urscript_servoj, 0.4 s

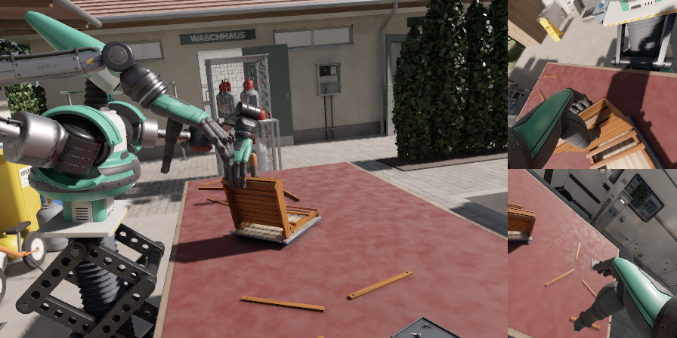R joints 65 137 -37 134 120 -56 11, 327 -391 353, 0 0 -100, 100 0 0, 96, tips 15 -12 123, 21 106 124, 4 106 125, -13 107 122, -28 104 102. L joints 81 23 -64 93 97 -97 -59, 430 0 201, 12 16 -98, 61 77 20, 25, tips 14 -29 123, 21 -71 124, 4 -67 124, -12 -73 121, -27 -85 110. Torso joints 229. Base. Camera 357 -1045 481, 11 97 -22, 99 -14 -9
servoj([1.1376, 2.3857, -0.6472, 2.3354, 2.0919, -0.9807, 0.1917]) # right
rq_move(0) # right
set_thumb([0.015, -0.012, 0.123]) # right
set_index([0.021, 0.106, 0.124]) # right
set_middle([0.004, 0.106, 0.125]) # right
set_ring([-0.013, 0.107, 0.122]) # right
set_little([-0.028, 0.104, 0.102]) # right
servoj([1.4054, 0.3956, -1.1194, 1.6305, 1.6967, -1.6937, -1.0226]) # left
rq_move(190) # left
set_thumb([0.014, -0.029, 0.123]) # left
set_index([0.021, -0.071, 0.124]) # left
set_middle([0.004, -0.067, 0.124]) # left
set_ring([-0.012, -0.073, 0.121]) # left
set_little([-0.027, -0.085, 0.110]) # left
set_torso([0.229])
set_base([0.000, 0.000, 0.0000])

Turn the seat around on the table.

servoj([1.1396, 2.3869, -0.6494, 2.3361, 2.0924, -0.9805, 0.1902]) # right
servoj([1.4184, 0.3685, -1.1331, 1.5969, 1.6528, -1.5964, -0.8504]) # left
rq_move(229) # left
set_thumb([0.020, -0.067, 0.105]) # left
set_index([0.020, -0.051, 0.119]) # left
set_middle([0.004, -0.059, 0.122]) # left
set_ring([-0.012, -0.067, 0.119]) # left
set_base([0.000, 0.000, 0.0001])
